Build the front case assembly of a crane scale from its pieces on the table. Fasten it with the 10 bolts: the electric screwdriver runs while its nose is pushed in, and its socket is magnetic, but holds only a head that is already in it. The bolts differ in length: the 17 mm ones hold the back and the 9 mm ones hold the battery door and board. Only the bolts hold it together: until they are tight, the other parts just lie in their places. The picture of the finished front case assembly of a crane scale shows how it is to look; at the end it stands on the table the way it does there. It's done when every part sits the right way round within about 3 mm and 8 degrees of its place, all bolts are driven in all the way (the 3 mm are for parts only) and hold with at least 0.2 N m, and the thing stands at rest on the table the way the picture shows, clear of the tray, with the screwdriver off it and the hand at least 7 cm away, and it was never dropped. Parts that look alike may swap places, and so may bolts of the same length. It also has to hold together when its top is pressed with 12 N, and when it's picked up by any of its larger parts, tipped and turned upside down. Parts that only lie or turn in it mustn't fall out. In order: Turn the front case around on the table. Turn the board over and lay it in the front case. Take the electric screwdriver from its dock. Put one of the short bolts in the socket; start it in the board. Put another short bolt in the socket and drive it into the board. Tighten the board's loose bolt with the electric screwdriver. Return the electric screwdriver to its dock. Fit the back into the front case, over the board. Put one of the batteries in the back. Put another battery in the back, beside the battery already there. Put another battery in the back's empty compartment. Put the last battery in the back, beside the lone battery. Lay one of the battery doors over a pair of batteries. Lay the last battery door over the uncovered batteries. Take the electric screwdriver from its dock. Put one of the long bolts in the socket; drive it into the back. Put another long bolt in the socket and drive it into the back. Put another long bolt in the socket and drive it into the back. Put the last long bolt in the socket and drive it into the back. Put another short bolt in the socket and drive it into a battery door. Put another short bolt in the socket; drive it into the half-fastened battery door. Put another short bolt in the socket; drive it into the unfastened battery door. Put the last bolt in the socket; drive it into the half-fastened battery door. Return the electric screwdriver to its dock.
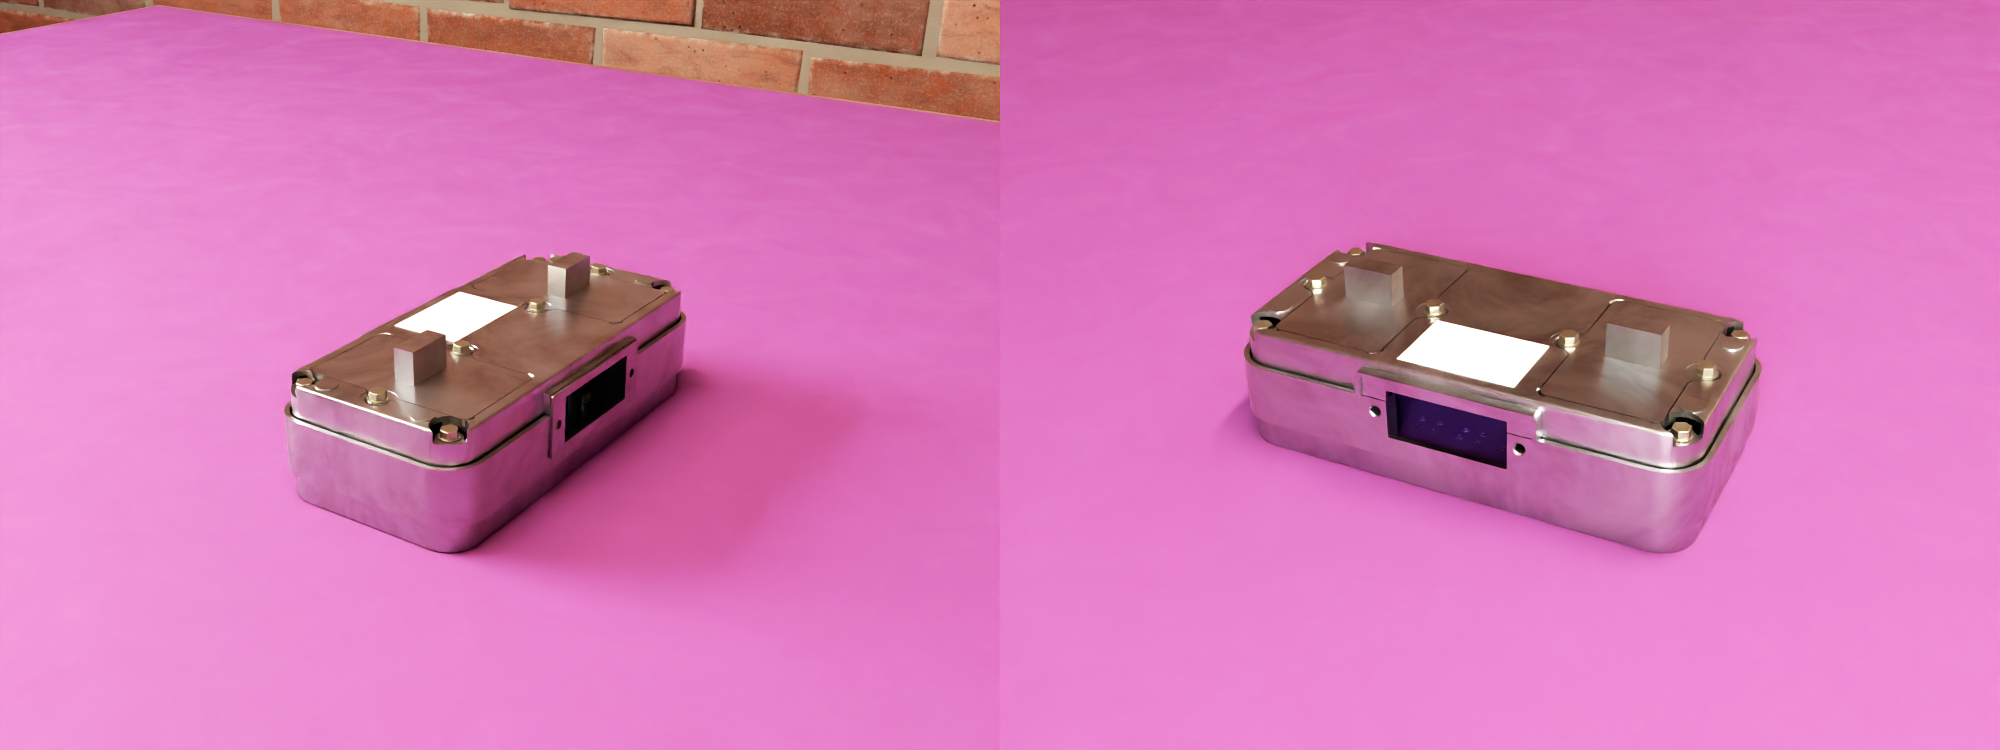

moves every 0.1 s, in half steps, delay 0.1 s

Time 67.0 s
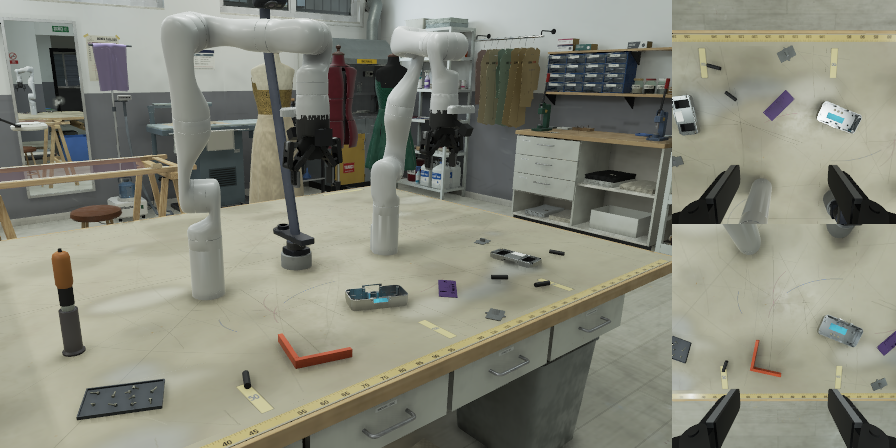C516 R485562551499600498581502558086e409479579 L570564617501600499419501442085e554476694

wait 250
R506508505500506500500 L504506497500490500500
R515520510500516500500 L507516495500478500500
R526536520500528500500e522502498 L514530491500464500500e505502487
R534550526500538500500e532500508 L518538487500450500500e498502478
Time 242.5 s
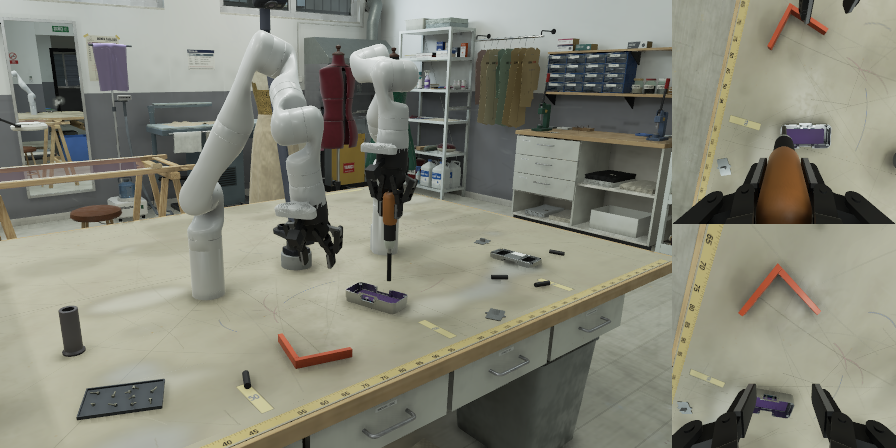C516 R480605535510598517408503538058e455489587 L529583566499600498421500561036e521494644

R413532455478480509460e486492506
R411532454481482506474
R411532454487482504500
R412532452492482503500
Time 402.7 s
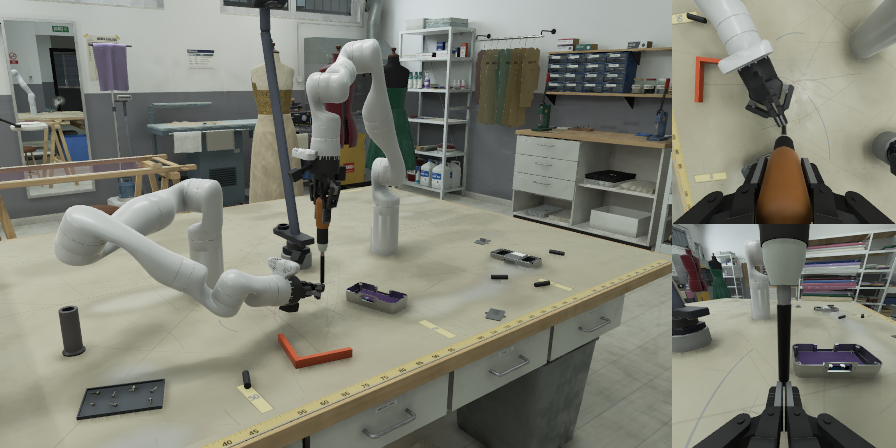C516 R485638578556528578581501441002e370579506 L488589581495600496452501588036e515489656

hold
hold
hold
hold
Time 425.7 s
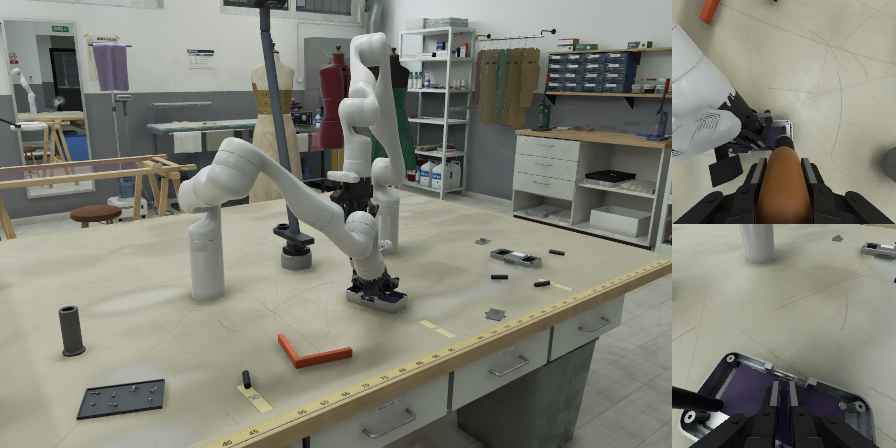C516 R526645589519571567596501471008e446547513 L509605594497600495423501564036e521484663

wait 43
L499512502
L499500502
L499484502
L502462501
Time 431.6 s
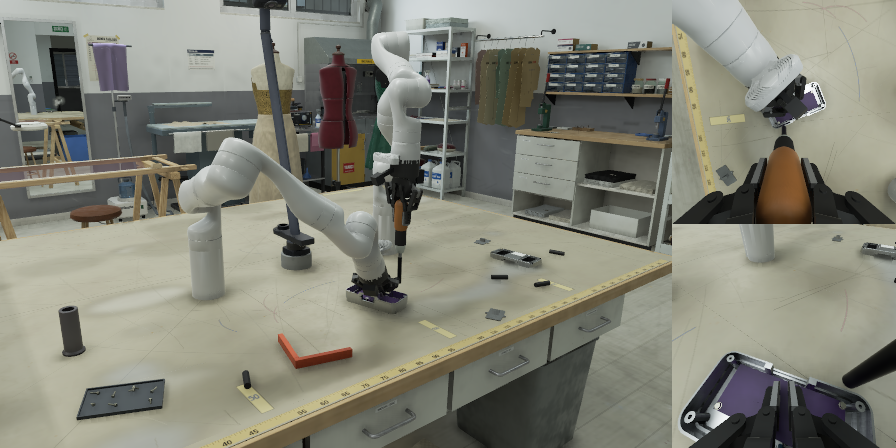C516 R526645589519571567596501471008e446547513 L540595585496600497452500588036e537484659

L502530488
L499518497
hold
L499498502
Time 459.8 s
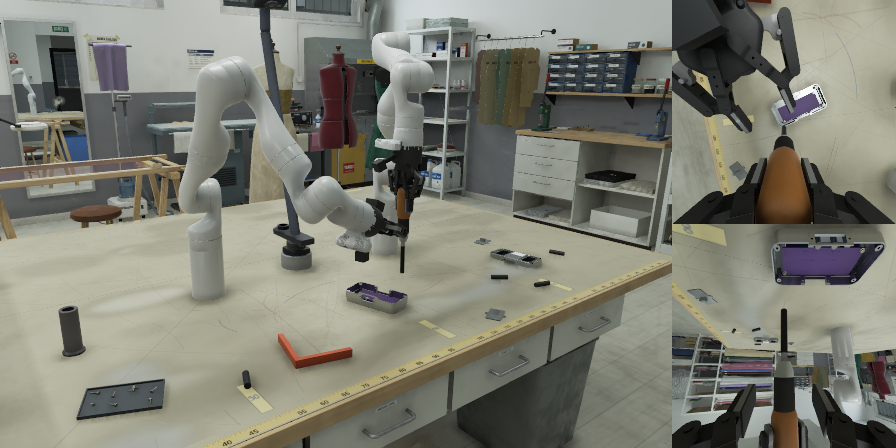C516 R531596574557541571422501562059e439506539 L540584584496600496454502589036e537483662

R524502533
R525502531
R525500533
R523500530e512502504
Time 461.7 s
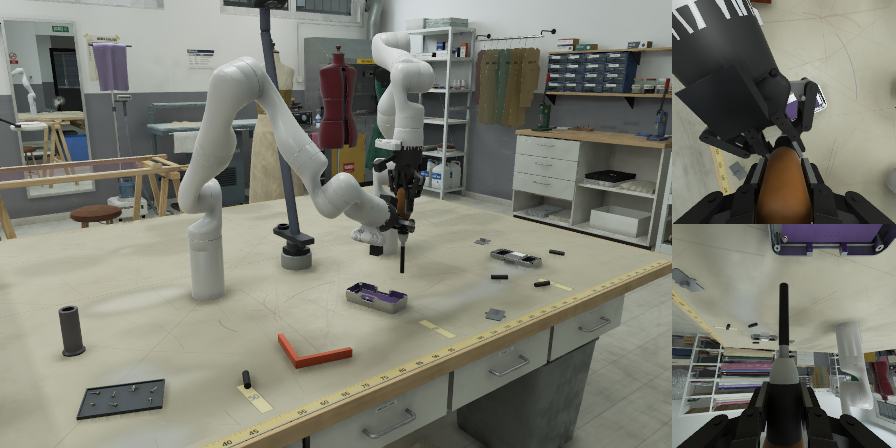C516 R540596586557541571422501562030e445506541 L540584584496600496454502589036e537483662

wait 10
L499500502500500500522
hold
hold
L500500500
hold
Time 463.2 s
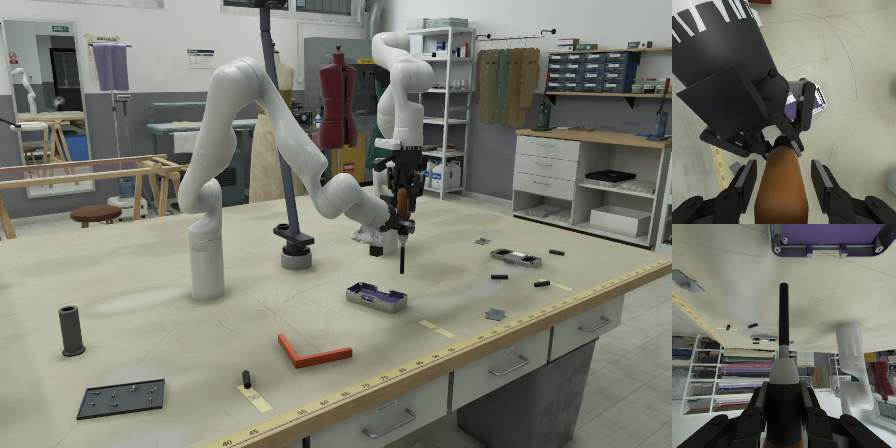C516 R540596586557541571422501562030e445506541 L540584584496600496454502589058e537483662

hold
hold
hold
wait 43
L500490500
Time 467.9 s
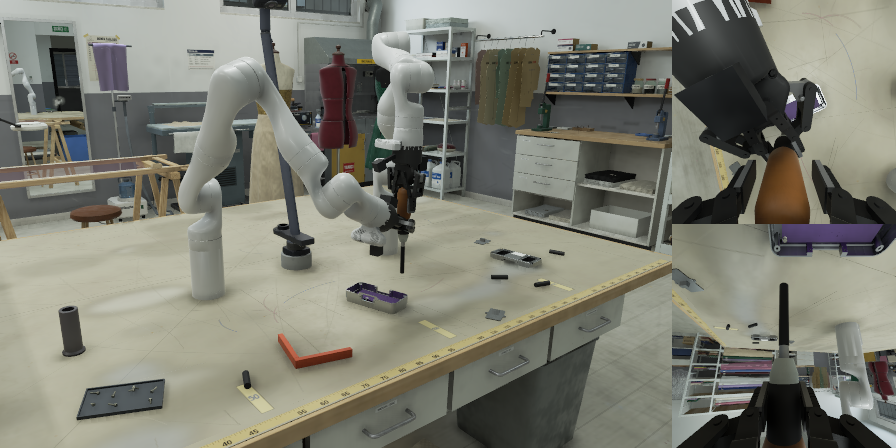C516 R540596586557541571422501562030e445506541 L540584584496600496454502589058e537483662

L500476500
L500454500
L500436500
L512432511500512500500
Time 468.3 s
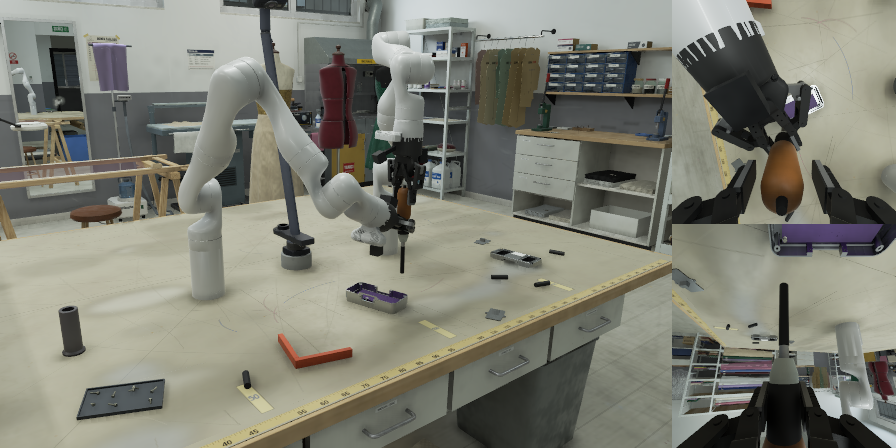C516 R540596586557541571422501562030e445506541 L540575584496600496454502589058e537482664

L534444529500528500500
L552474543500538500500
L558510548503542499500e532490534
R497498501 L558534548503544499500e540492532
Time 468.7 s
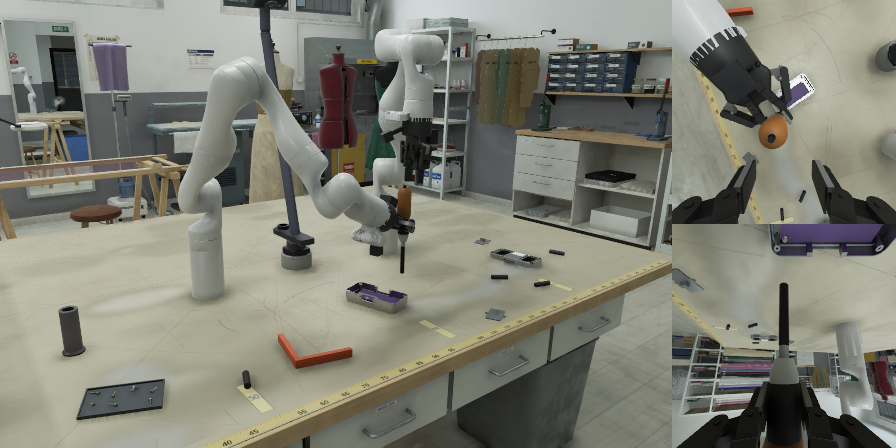C516 R540596586557541571422501562030e445506541 L549569592496600497478502597058e542479671

R486496502500498500500 L558538548500542500500e539492534
R474494502500494500500 L557536547500542500500e534494535
R459492501500492500500 L554536548500542500500e531496532
R447490502500490500500 L552532547500540500500e529496531
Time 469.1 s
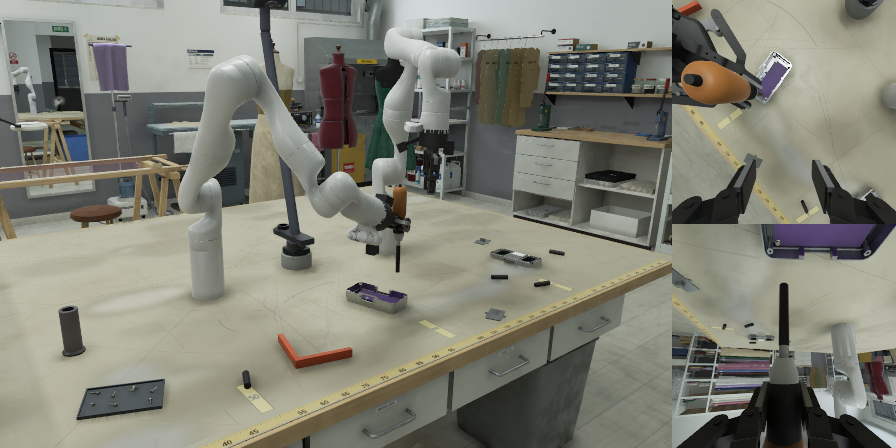C516 R535595587555542573420501560030e442505542 L561577602495600499510501599058e549478678

R437488504500488500500 L551534545501540498500e526498527
R427488505500484500500 L552534543499540497500e525498526
R421488504500484500500 L552534543498540499500e526498527
R418488507502484501500 L553534545500540500500e527500525
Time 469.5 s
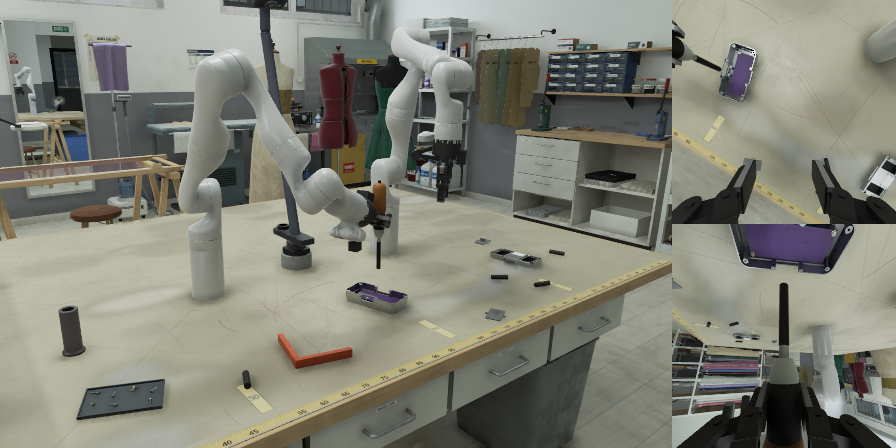C516 R520593588547542578414502551030e435501543 L572584612496600500539502592058e555478684

R418486507502482501500 L553536545500540500500e531502523
R416486506500482500500 L555536546500542500500e533502524
R414486505500482500500 L557538547500542500500e536504526
R413486507502482501500 L557540547500542500510e544506527
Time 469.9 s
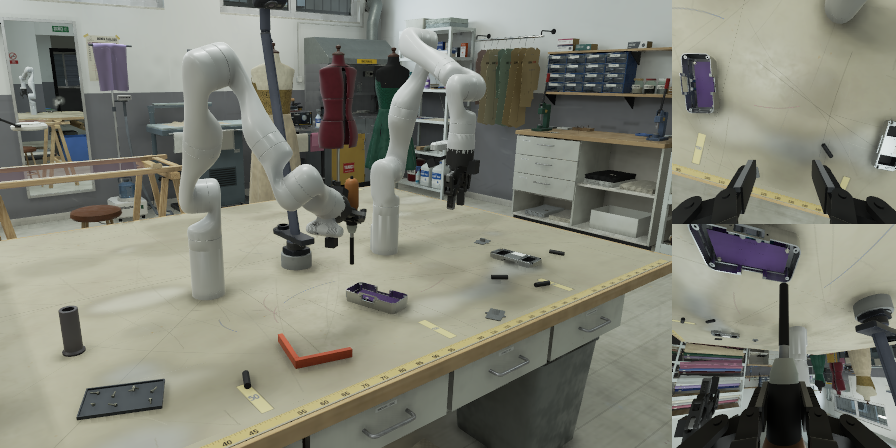C516 R502590589538542583409502541030e428497544 L584592622496600501566501575058e563478689

R410486505502480501500 L559540551498544499500e551510533
R404484507502478501500 L563542553498548499500e560514540
R404484507502480501500 L563542553498548499500e567520544
R408484509499480502500 L561540552500546500500
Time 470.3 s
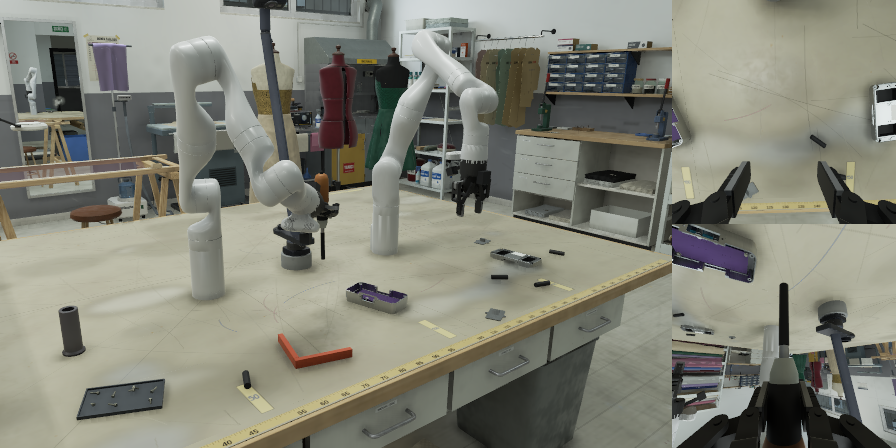C516 R482587590526541587404502528030e421494547 L597602633497600502588502547068e576482697

R410486508499480502500 L559536551501544498500e547518536
R410486508502480501500 L559538551499544497500
R409486507502482501500 L559540551498544499500
R407484506500480500500 L559540551500544500500
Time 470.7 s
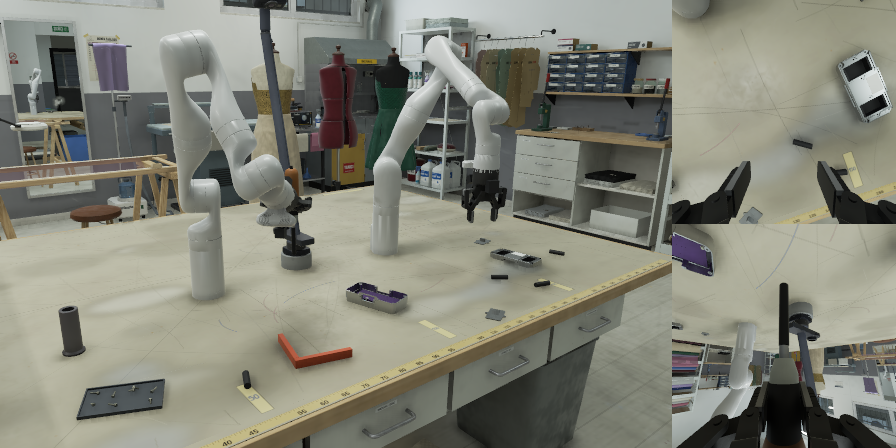C516 R462584592514541590401502515030e415490551 L610610645498600502599501515068e586486705

R407484506499480502500 L559538551500546500500
R409484502501480503500 L559540551500546500500
R405486500502480501500 L561540552499546497500e550536546
R405486496502478501500 L562540550499546497500
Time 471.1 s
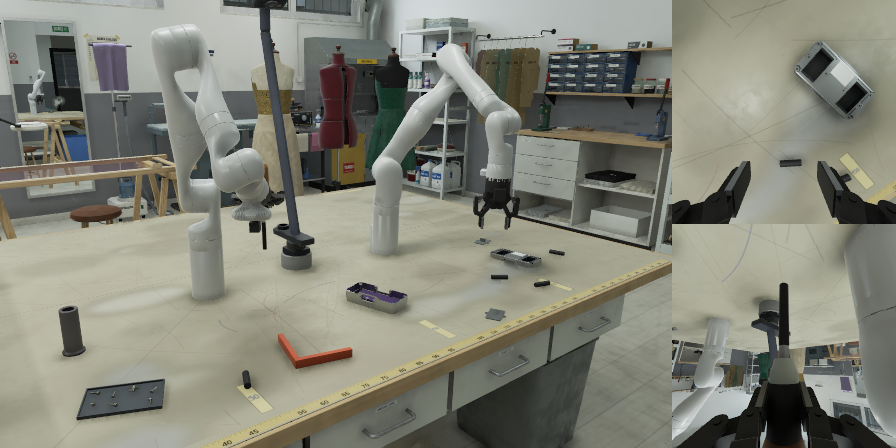C516 R442581592502542591400502501030e409487556 L623619656499600502598501480068e597493714

R405488492501478503500 L560540549500546500500
R406490485501478503500 L559540551500546500500
R407492479500478500500 L557540550501544498500
R410494474500478500500 L557538550501544498500e541554555
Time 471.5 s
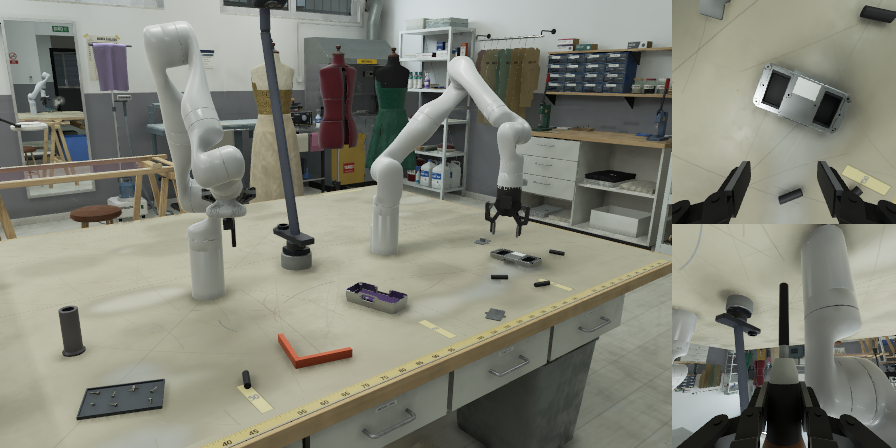C516 R422579589488542590401502486030e404486559 L636627667500600502586501448068e607503724

R419498469501480503500 L553538545500540500500
R450500479501486503500 L550540542500536500500
R482500491 L532530525501524498500
L512512511501510498500
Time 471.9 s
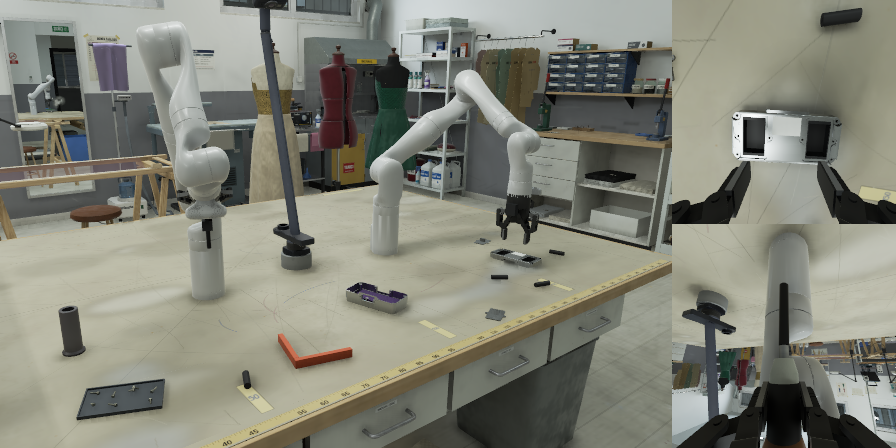C516 R411578585480542589403501477030e402486558 L646635676500600501569501428068e614514734

L503500499
hold
hold
hold
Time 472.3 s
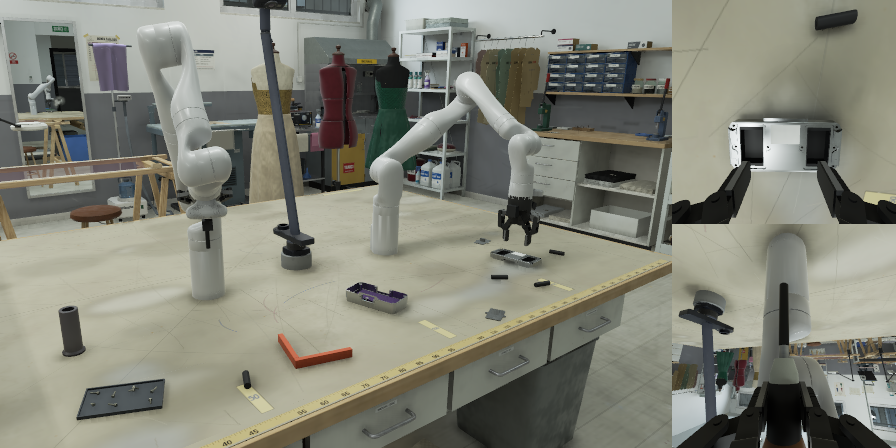C516 R411578585479542588403501476030e403486558 L647635676501600501568501427068e614514734

hold
hold
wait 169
R502500496
R506504483e496510482
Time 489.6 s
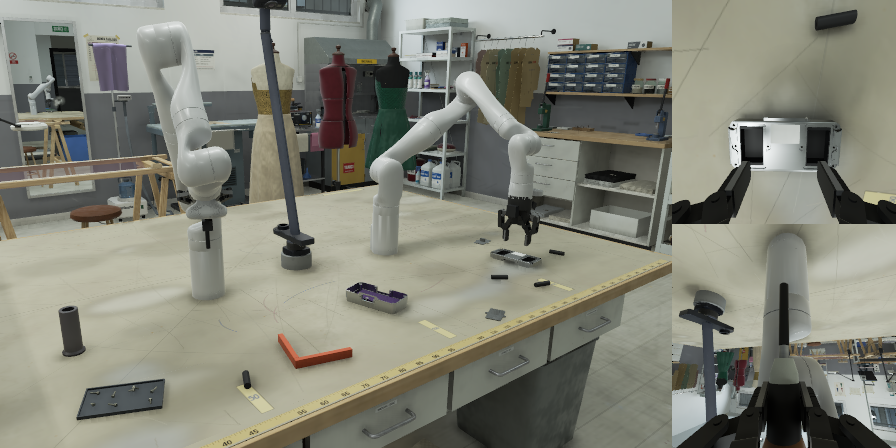C516 R411579585479542589403501477030e403486558 L646635675501600502568501427068e614513733

R510510467500498500500
R514516447
R513520432500494500500
R499520423500490500500
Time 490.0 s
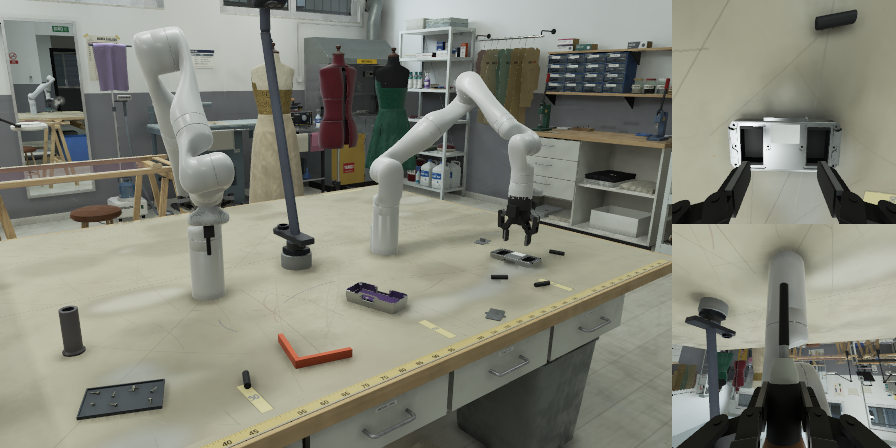C516 R414582574478542588403501475030e403492548 L646635675501600502568501427068e614513733

R479518419500488500500
R454516424500484500500
R431512433500480500500
R417508439499480502500e474520475
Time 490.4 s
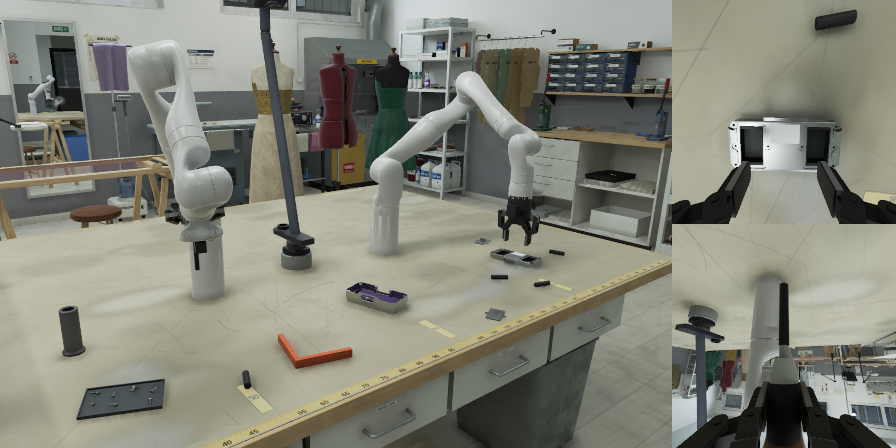C516 R405585558468542585407502464030e402498539 L646635675501600502568501427068e614513733

R411506441499478502500
R408504443499476502500
R410504444499476502500
R409502446499478502500
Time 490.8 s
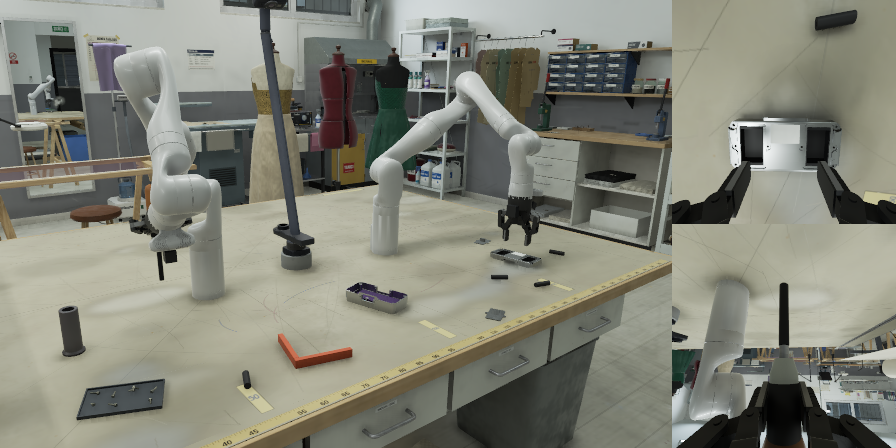C516 R386587545455542579413501450030e397502536 L646635675501600502568501427068e614513733

R407502445500476500500e487506495
R406500447500476500500e500500500
R406500447499476502500e511498501
R406500447499474502500
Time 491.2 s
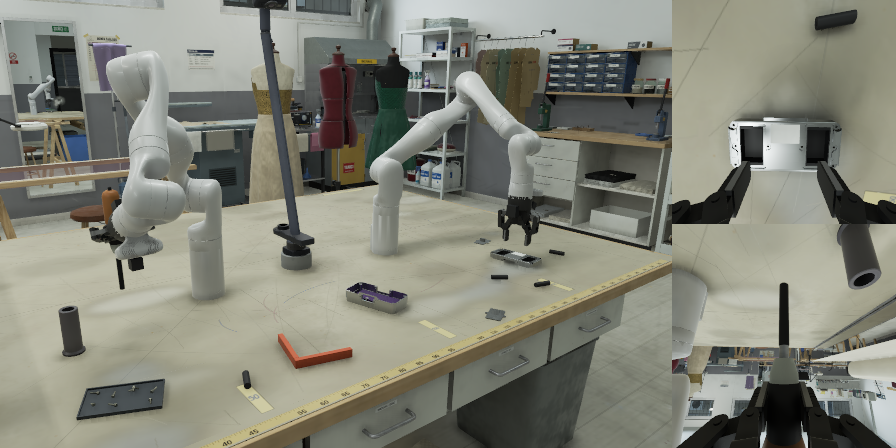C516 R369587535445542573421502439030e395503535 L646635675501600502568501427068e614513733

R409500446499474502500
R413504450499476502500
R428512461499480502500
R456532477499488502500
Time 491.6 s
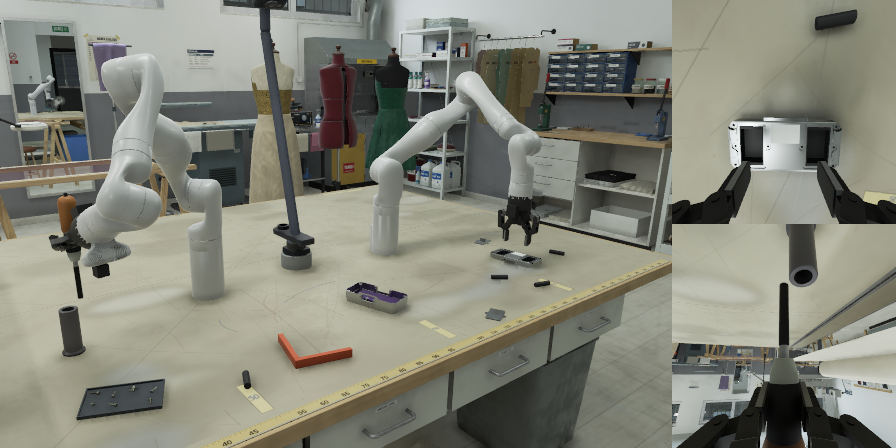C516 R349589524433541562433502426030e391504533 L646635675501600502568501427068e614513733

R482550491
R495558497500496500500
R498556499
R501558498
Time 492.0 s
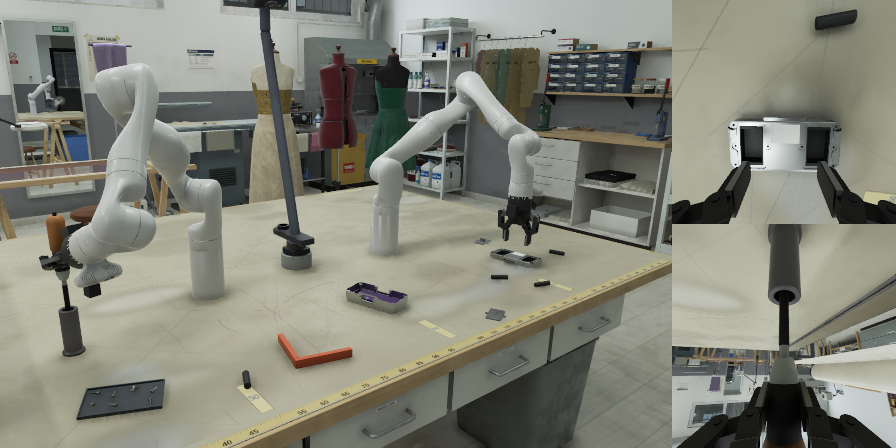C516 R347601522431541560435501424030e391510528 L646635675501600502568501427068e614513733

R500560500
R500558500e491536473
R500552500
R502542501
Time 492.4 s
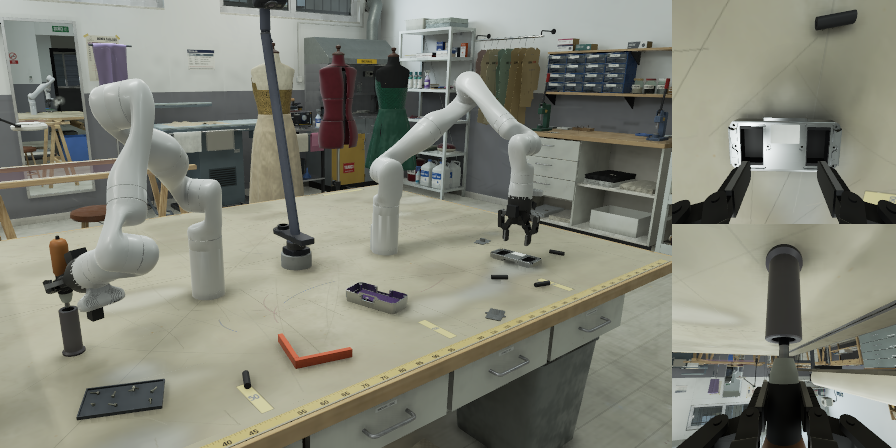C516 R347614522431541560435501424030e389518521 L646635675501600502568501427068e614513733

R502530501
R500514500
hold
hold
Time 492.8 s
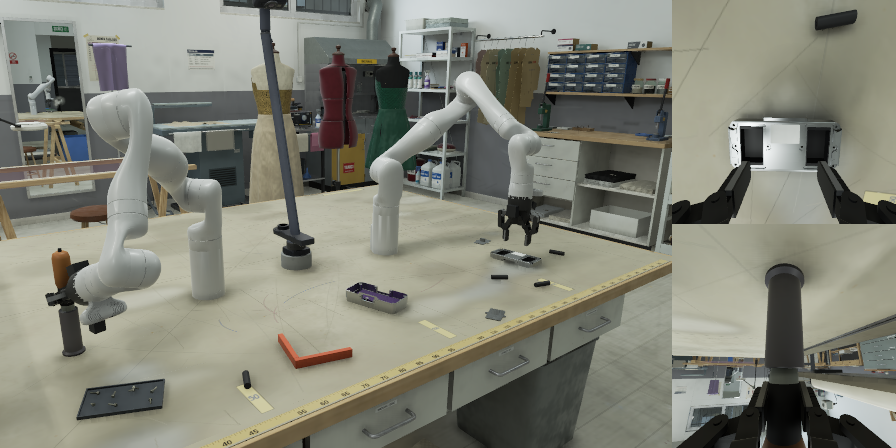C516 R347618522431541560435501424030e390521520 L646635675501600502568501427068e614513733

hold
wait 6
R500500500500500500528
hold
hold
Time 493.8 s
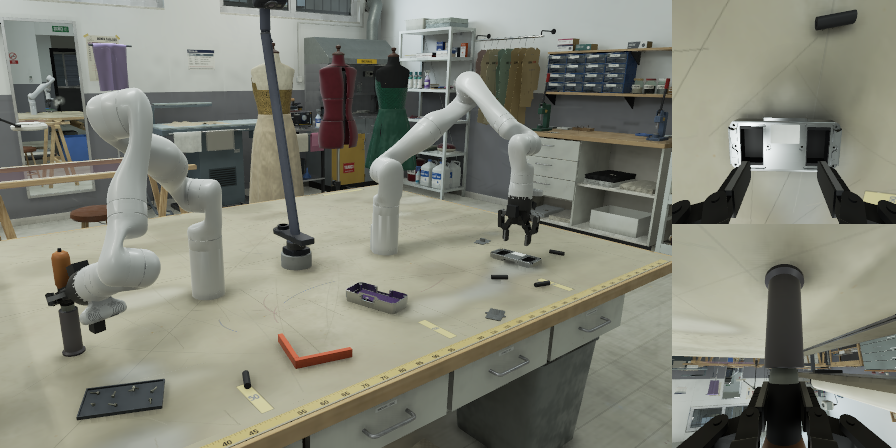C516 R347618522431541560435501424042e389521520 L646635675501600502568501427068e614513733

hold
hold
hold
hold
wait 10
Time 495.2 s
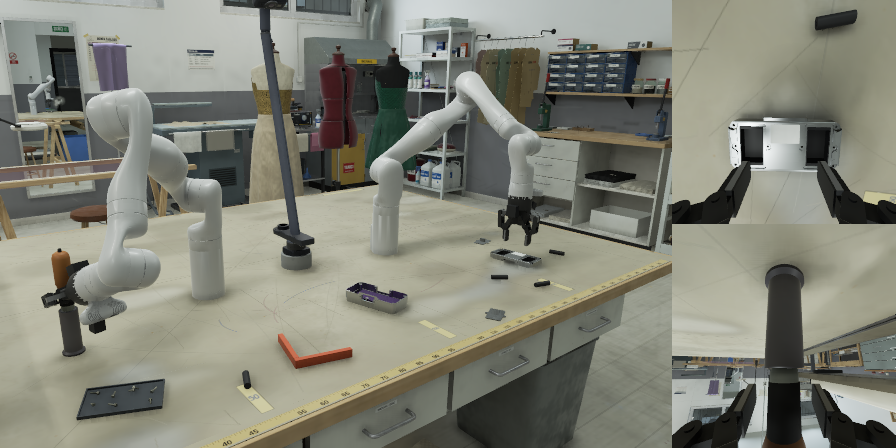C516 R347618522431542560435501424058e389521520 L646635675501600502568501427068e614513733

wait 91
L500502500
L500512500
L502524501
L502530501500502500500
L503528499
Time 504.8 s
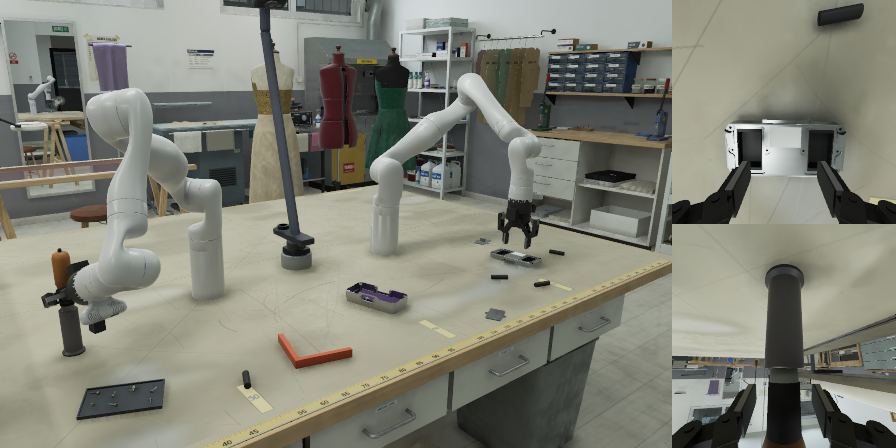C516 R347618522431542560435501424058e389521520 L647639676501600502568501427068e616516733

L500528500500502500500
L500528500
L500524500
L500518500
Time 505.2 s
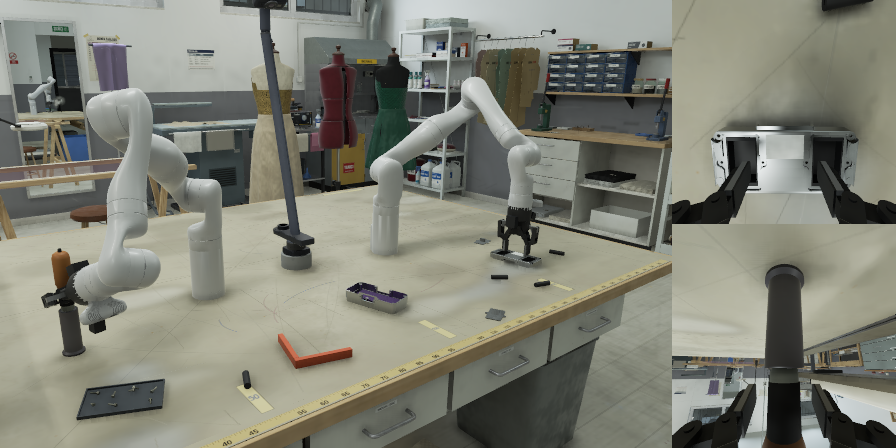C516 R347618522431542560435501424058e389521520 L647645676500600502567501426068e619519732

L502514501
L500512500
L500510500
L500508500
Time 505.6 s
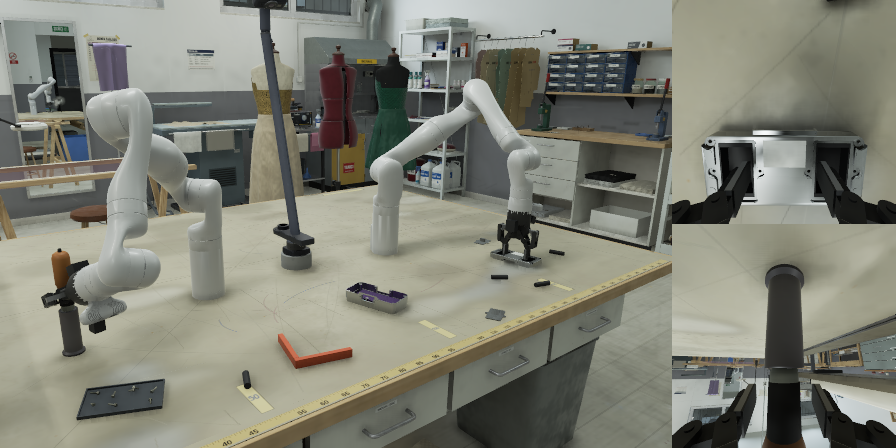C516 R347618522431542560435501424058e389521520 L647648676501600502568501426068e620520732

hold
hold
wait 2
Le484462460
hold
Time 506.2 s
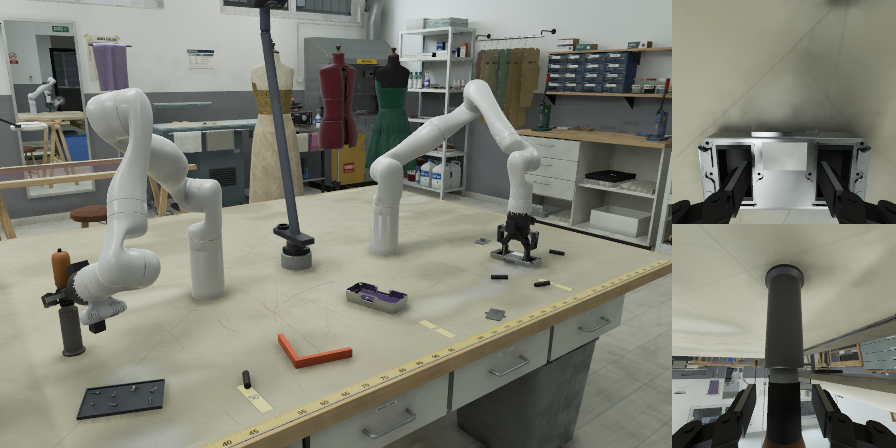C516 R347618522431542560435501424058e389521520 L647648676501600502568501426068e620520732

hold
L498500504500500500485
hold
L500500500
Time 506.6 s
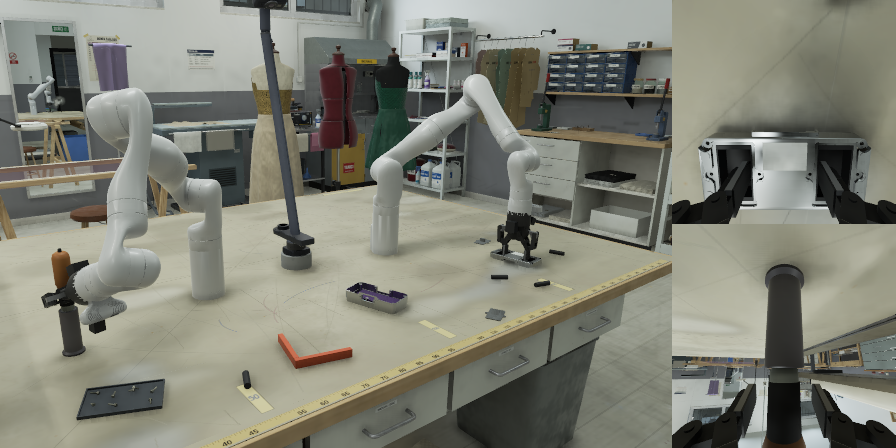C516 R347618522431542560435501424058e389521520 L647648676501600502567501426067e618515726

hold
hold
L500500500
L500496500
L500492500
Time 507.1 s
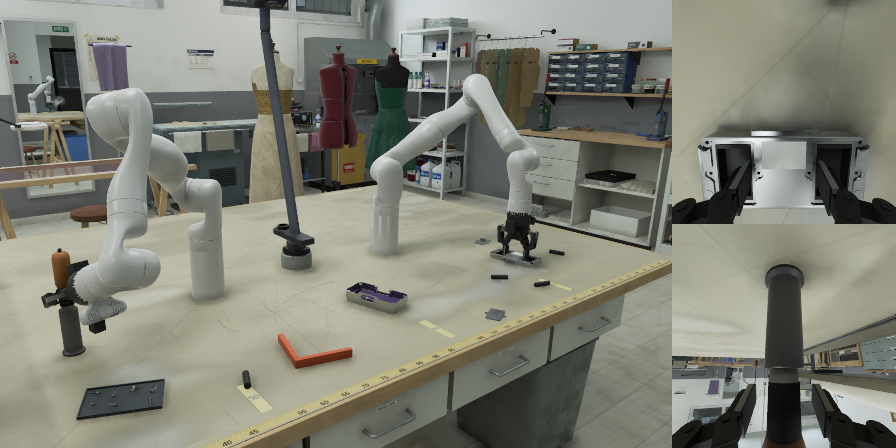C516 R347618522431542560435501424058e389521520 L647648676501600501567500426063e618515726

L502488501
L502490501
L500494500
hold
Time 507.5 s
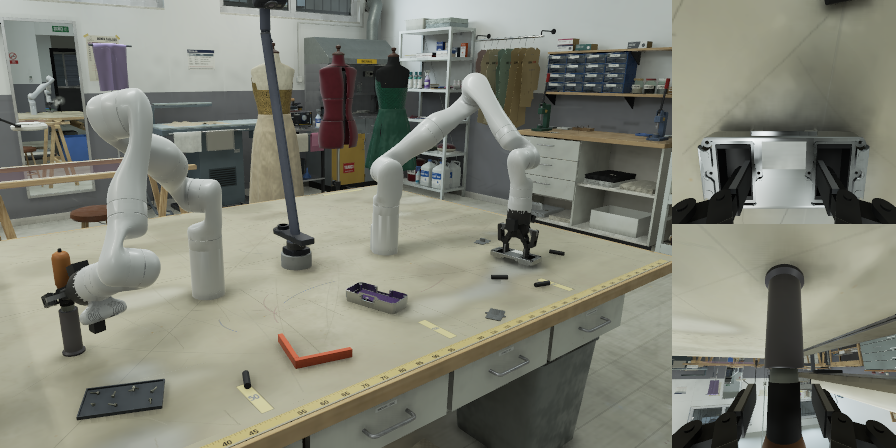C516 R347618522431542560435501424058e389521520 L647646676501600501567500426063e617514727

hold
hold
Le491480473
hold
hold
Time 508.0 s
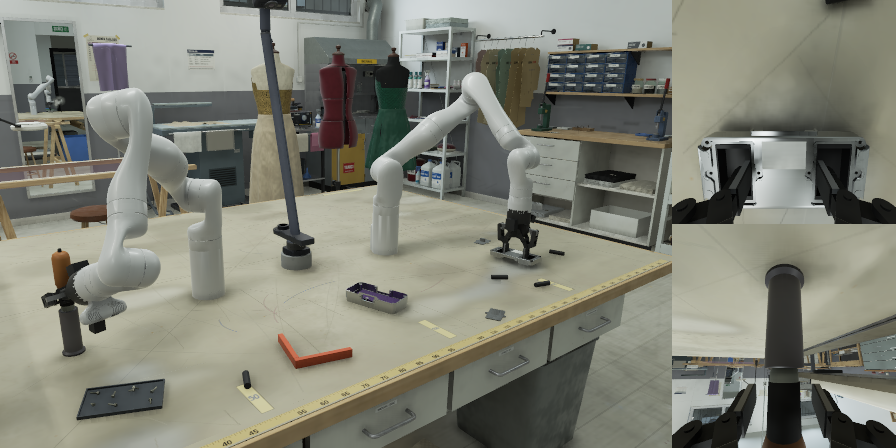C516 R347618522431542560435501424058e389521520 L647647676501600501567501426063e616512723

hold
hold
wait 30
R510494494
R522488484
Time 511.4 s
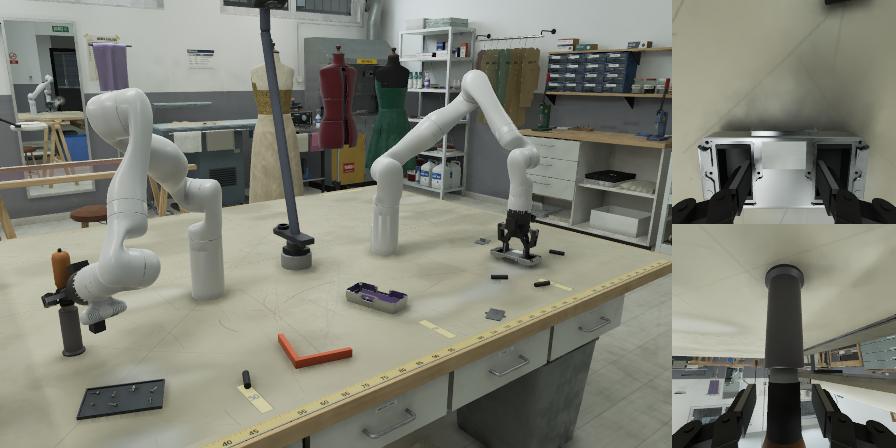C516 R347618522431542560435501424058e390521520 L647646676501600502567501426063e616512724

R540480471496502498500
R551476463494506495500 L500498500
R566482460482514482500 L500484500
R570496469471526469500e471462534 L499468497
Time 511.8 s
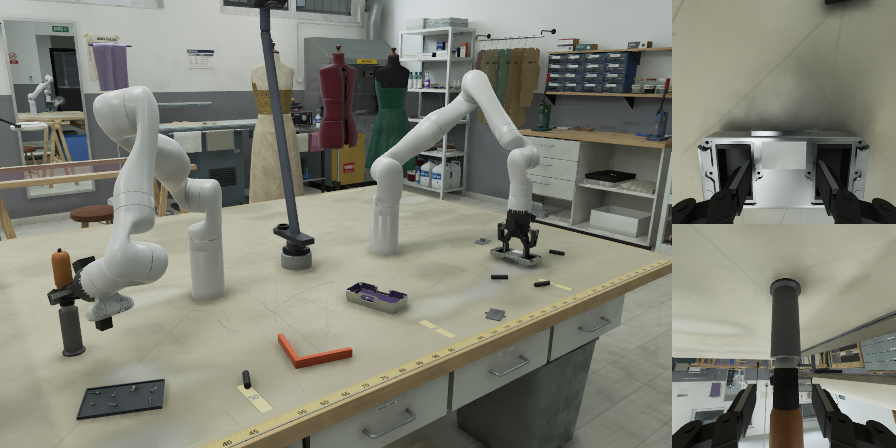C516 R356614516435546560433501426058e393518521 L647646676501600502567501426063e616511724

R561504478460532464500 L486456488
R555512486457534462500 L463452476499498502500
R554514487453536464500 L438464459500496500500
R554514487450538465500 L422484446500496500500
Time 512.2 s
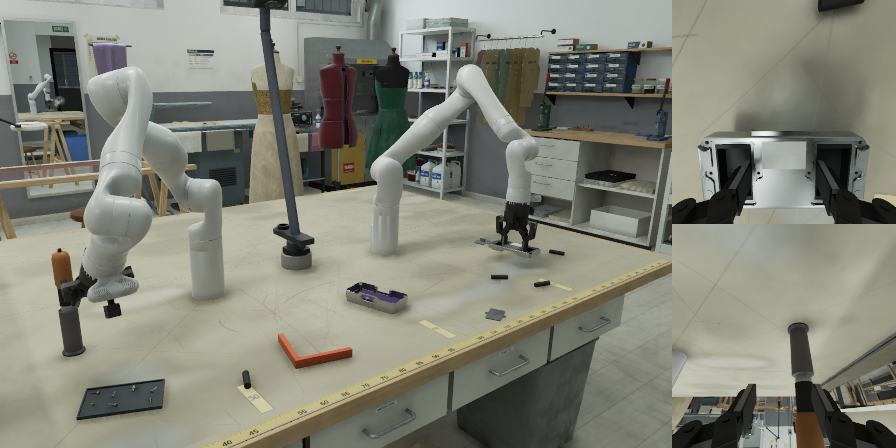C516 R369615512463576553418501442058e384506534 L642637672501600501568500427063e609504721

R557514486449540472500 L411496441
R562516485451544477500e458452582 L414494444500496500500
R569518484457548482500 L416494445
R568518486462550487500 L419494447499496502500
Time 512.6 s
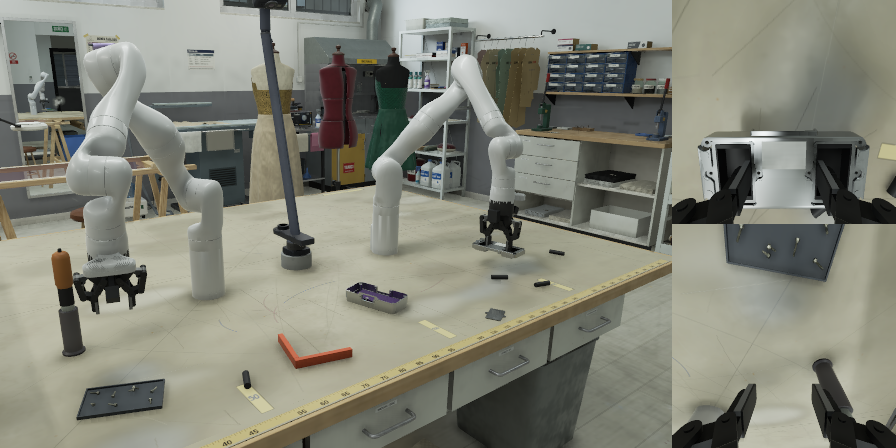C516 R382619509491595529405501469058e378496549 L623636660501600501570500429063e604497708

R577520486466554491500e534464543 L418496446499496502500
R582522486472560497500e569468527 L417496443500496500500
R584520485478560500500e591474511 L417496443
R580520485483558502500e597484500 L419494447499498502500
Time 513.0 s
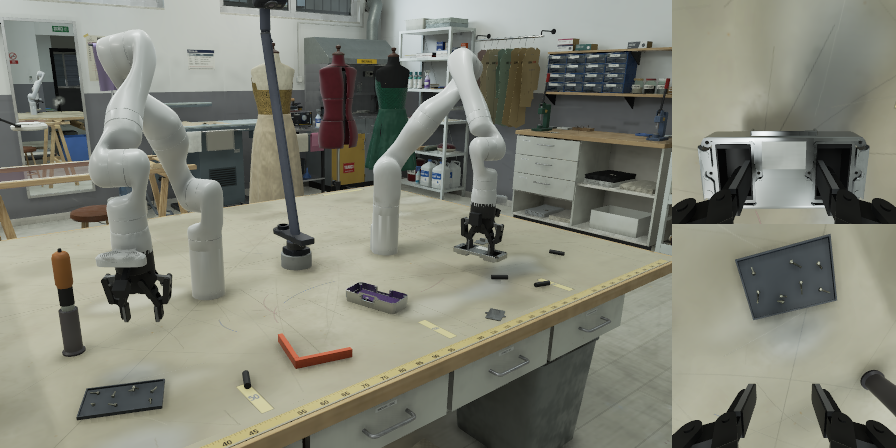C516 R399624506503600508401502510058e391489554 L605635648501600502573500431063e599493695

R578520484489558503500e598494494 L422496446499496502500
R580520485495556502500e600502489 L424494447
R580520485497558501500e603510488 L425494450500498500500
R583522484497560501500e608516486 L421494448500496500500
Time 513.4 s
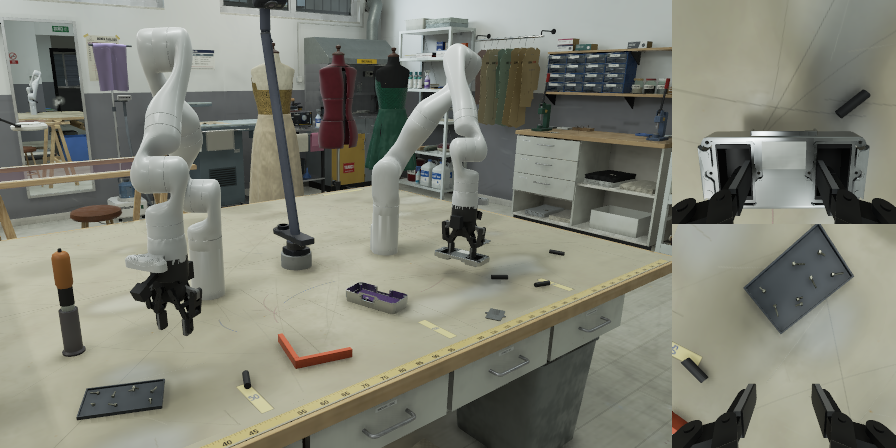C516 R417628503503600501414502551058e412490552 L588634636501600502574501433063e593491682

R588524482499562502500e616524490 L418496444499496502500
R592524482499562502500e622530495 L415494442
R591524484500562500500e622536500 L415496442499498502500
R583524484500558500500 L411496441500496500500
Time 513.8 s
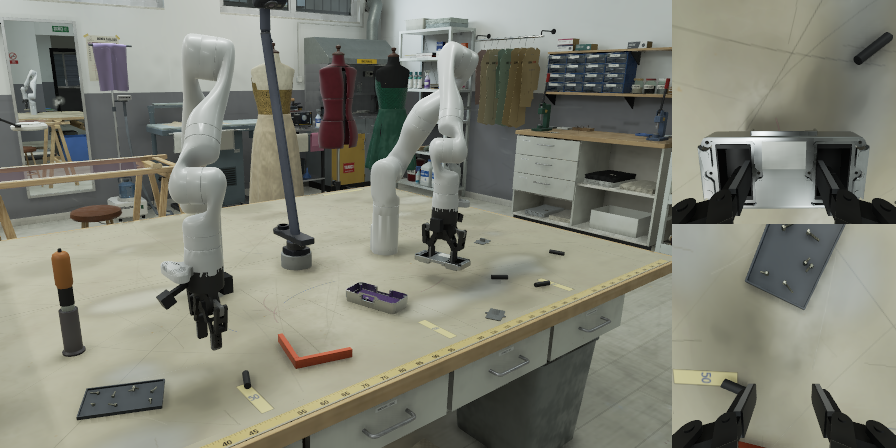C516 R434632500502600499442502582058e431494550 L573633626500600501576501435063e588491672

R568528486500548500500 L412496439500496500500
R545530492500532500500 L412494439498496499500e463512436
R522528496500516500500 L411494441
R508516497 L411492441499496502500
